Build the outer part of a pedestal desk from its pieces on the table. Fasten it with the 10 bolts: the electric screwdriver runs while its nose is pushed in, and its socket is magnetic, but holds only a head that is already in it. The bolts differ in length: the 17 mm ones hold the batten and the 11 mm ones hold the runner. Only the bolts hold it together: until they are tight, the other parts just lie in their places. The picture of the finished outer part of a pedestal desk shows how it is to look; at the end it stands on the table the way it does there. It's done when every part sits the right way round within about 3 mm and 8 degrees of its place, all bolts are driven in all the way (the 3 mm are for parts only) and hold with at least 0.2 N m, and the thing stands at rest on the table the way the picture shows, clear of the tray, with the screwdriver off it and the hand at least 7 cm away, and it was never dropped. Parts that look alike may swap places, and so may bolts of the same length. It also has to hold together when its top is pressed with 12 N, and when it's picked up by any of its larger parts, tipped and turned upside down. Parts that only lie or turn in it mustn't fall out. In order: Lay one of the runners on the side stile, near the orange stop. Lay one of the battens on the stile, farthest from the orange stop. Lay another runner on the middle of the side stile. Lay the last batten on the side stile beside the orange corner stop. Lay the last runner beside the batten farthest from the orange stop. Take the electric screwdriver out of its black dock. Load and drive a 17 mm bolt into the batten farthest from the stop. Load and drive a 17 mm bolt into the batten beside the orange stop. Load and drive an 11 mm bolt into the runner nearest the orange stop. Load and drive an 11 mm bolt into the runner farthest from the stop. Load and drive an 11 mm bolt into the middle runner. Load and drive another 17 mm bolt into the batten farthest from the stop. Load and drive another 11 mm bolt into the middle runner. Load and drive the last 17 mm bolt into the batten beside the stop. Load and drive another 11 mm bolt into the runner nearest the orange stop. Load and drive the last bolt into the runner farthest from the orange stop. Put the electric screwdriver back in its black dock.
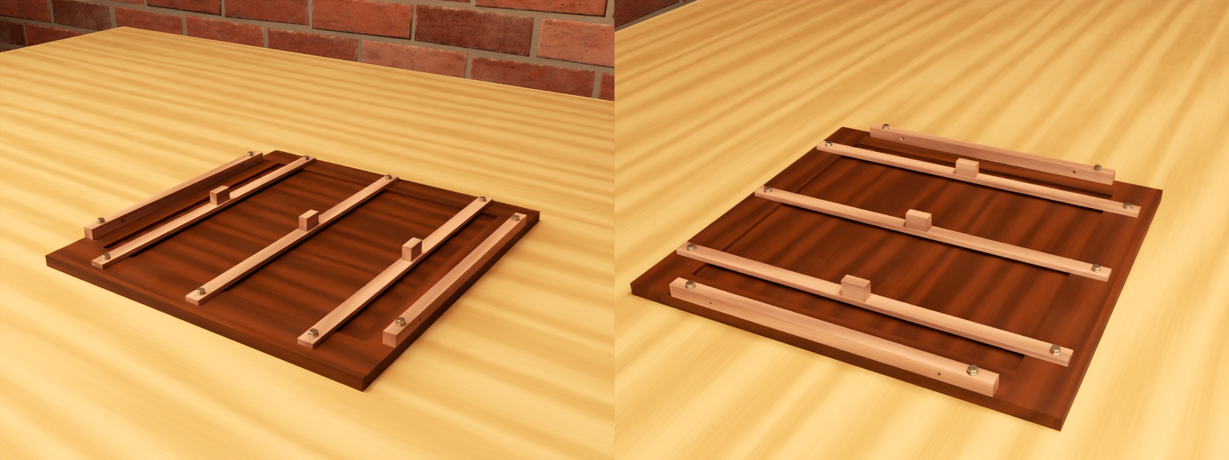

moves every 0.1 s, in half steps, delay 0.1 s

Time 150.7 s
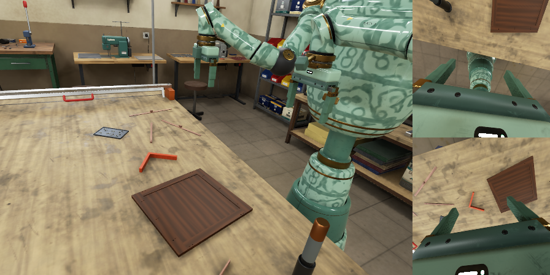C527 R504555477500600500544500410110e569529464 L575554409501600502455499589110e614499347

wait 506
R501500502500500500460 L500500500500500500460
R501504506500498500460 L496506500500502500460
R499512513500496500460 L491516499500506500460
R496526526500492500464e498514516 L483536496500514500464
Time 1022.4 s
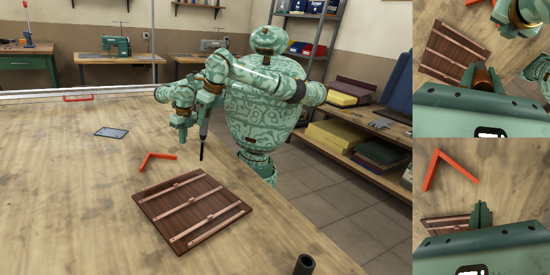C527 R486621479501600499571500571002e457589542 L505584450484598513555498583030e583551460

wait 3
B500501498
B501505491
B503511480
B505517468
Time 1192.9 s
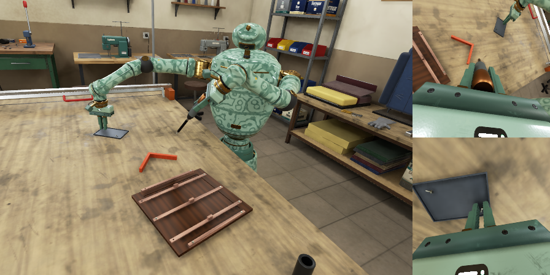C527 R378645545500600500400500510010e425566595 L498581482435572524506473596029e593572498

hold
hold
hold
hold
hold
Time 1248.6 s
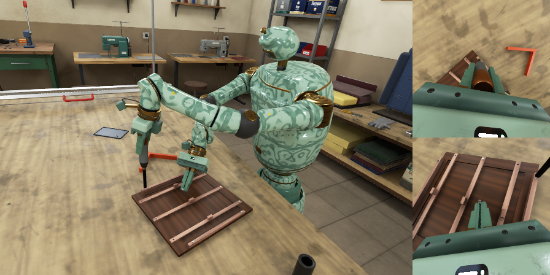C527 R493640423475570433407501536002e511595532 L456602426481598507524498597029e537569420

R500518500
R500510500
hold
hold
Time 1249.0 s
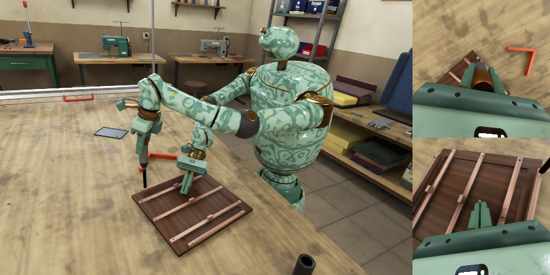C527 R493643423475570433407501536002e512596531 L456602426481598507524498597029e537569420

L500506500
hold
hold
hold
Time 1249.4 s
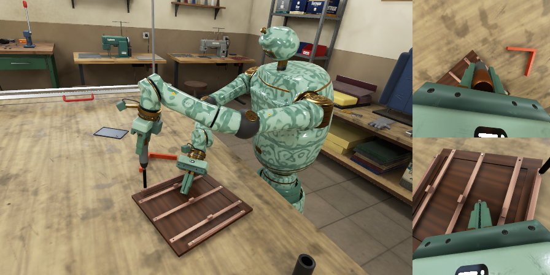C527 R493643423475570433407501536002e512597531 L456602426481598506524498597029e537570420

L500506500
hold
hold
hold
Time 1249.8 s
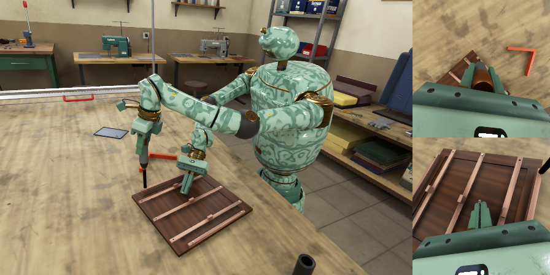C527 R493643423475570433407501536002e512597531 L456602426481598506524498597029e537570420

L500506500
hold
hold
hold
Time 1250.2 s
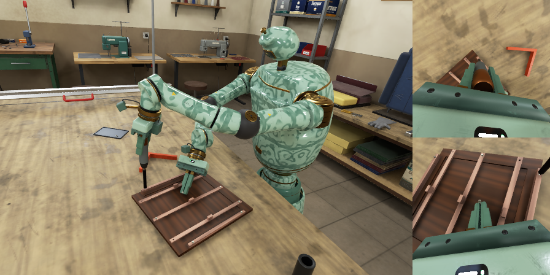C527 R493643423475570433407501536002e512597531 L456603426481598506524498597029e537570420

hold
L500506500
hold
hold
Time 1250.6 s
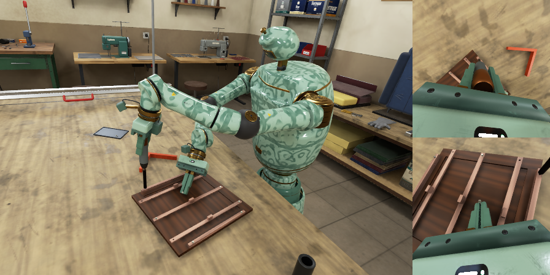C527 R493643423475570433407501536002e512597531 L456603426481598506524498597029e537570420

hold
hold
L500506500
hold
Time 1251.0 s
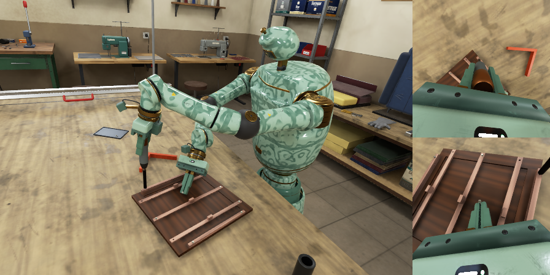C527 R493643423475570433407501536002e512597531 L456603426481598506524498597029e537570419

hold
hold
L500506500
hold
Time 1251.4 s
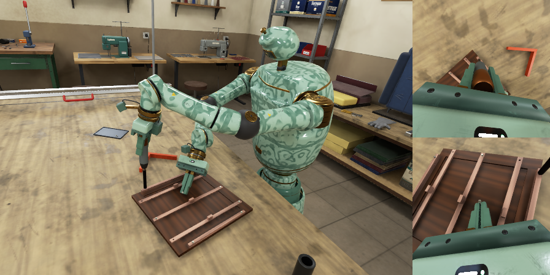C527 R493643423475570433407501536002e512597531 L456603426481598506524498597029e537570419

hold
hold
L500506500
hold
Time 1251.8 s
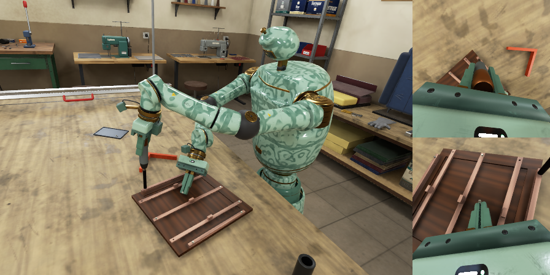C527 R493643423475570433407501536002e512597531 L456603426481598506524498597029e537570419

hold
hold
L500506500
hold
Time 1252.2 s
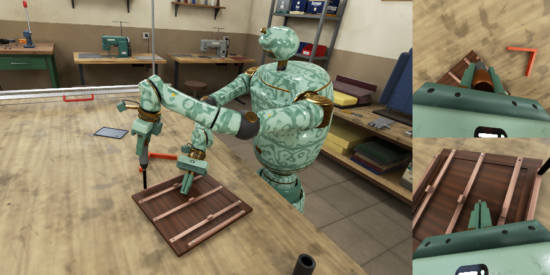C527 R493643423475570433407501536002e512597531 L456603426481598506524498597029e537570419

hold
hold
L500506500
hold
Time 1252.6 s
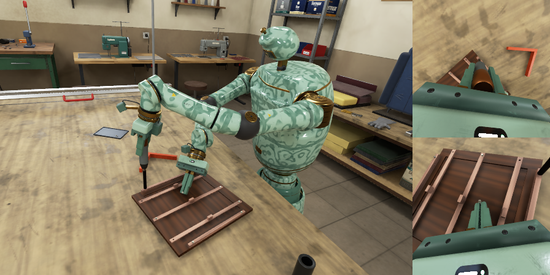C527 R493643423475570433407501536002e512597531 L456603426481598506524498597029e537570419

hold
L500506500
hold
hold
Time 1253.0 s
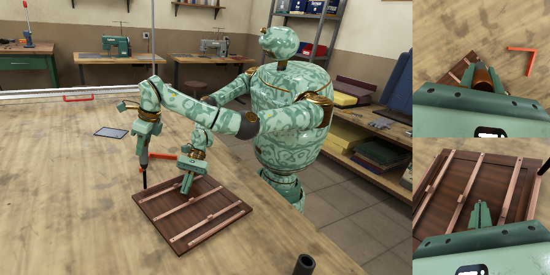C527 R493643423475570433407501536002e512597531 L456603426481598506524498597029e537570419

hold
L500506500
hold
hold
